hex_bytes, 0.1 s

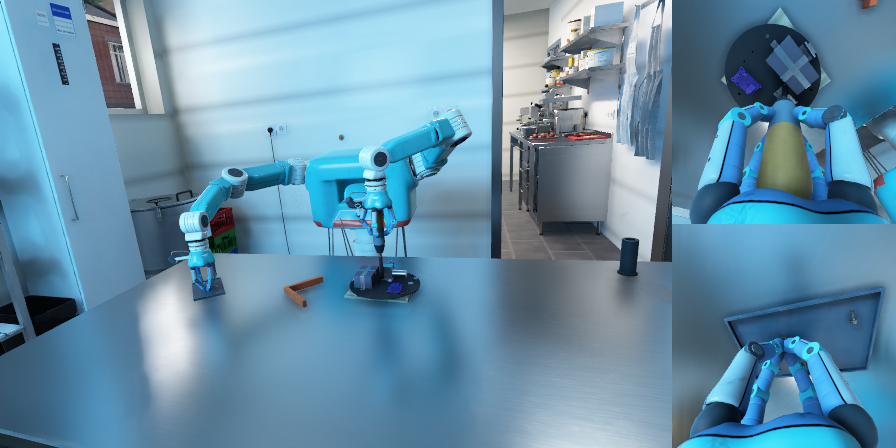R -462 466 1175, 3 100 -8, 59 4 81, 1, tips 0 -6 124, 6 0 124, 0 8 124, -8 0 125. L 96 314 1101, 0 100 3, -95 -1 32, 27, tips 0 22 122, 20 0 122, 0 -18 122, -19 0 122. Base. Camera 483, -2 24 97, 100 9 0

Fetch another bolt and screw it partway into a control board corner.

7F98027E2800800800FFF8008327DD7BB8007CB8007B77CB8448007CB8027FE808800800800E83800800800800800800800800800800800800800800800
